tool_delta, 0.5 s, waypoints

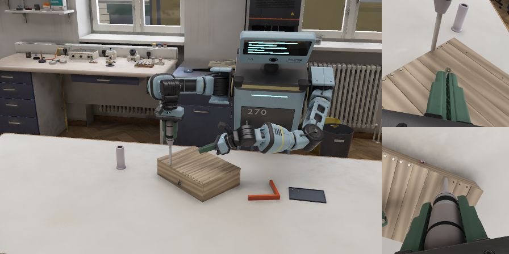R -83 655 1574, 0 100 -2, -97 0 25, 32. L 54 722 1568, -87 43 23, 25 -1 97, 2. Base. Camera 1643, 0 37 93, 100 -1 0

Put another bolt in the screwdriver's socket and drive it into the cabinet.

R500500499500498500468 L500500500500500500498 B500500500
